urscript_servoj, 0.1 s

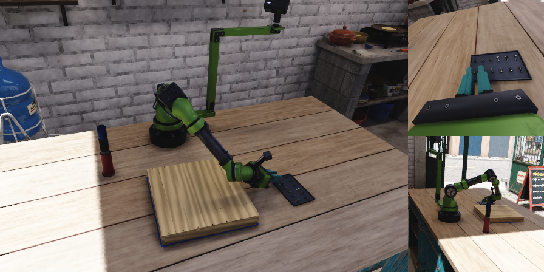R joints 17 62 39 91 29 53 39, 434 279 40, -12 89 -45, 99 13 0, 13. Camera 1088 -319 751, -76 35 -55, 39 92 5
servoj([0.2923, 1.0900, 0.6866, 1.5907, 0.5127, 0.9233, 0.6851])
rq_move(218)

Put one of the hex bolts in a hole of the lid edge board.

servoj([0.2834, 1.0959, 0.6866, 1.5876, 0.5124, 0.9198, 0.6845])
